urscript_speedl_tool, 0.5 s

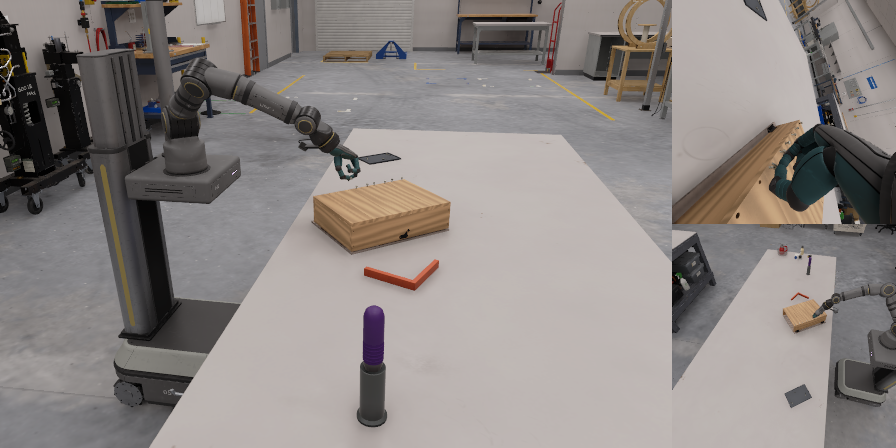R 38 495 1463, 19 94 -28, 84 -1 55, 0, tips 15 33 90, 16 45 91, 5 37 57. Base. Camera 607, 0 40 92, 100 1 0

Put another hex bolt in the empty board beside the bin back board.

speedl(in_tool([-0.011, -0.015, 0.033, 0.00, -0.03, -0.03]), a=5)
rq_move(255)
set_thumb([0.000, 0.000, 0.000])
set_index([0.000, 0.000, 0.000])
set_middle([0.000, 0.000, 0.000])
set_base([0.000, 0.000, 0.000])
